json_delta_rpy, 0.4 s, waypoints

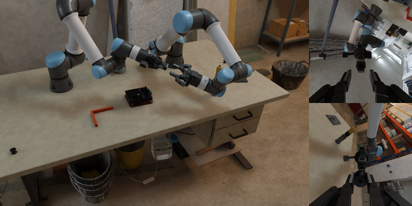R 497 108 1025, 54 76 -36, 58 -3 81, 26. L 538 163 1004, -54 -76 35, 61 -64 -46, 44. Camera 1672 -469 1715, -74 33 -59, 40 91 1

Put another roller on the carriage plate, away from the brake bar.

{"right": {"position": {"x": 0.6, "y": 2.7, "z": 0.1}, "rotation": {"roll": 0.6, "pitch": -0.4, "yaw": 0.1}, "grip": 0.00}, "left": {"position": {"x": 0.1, "y": -0.2, "z": -0.1}}}
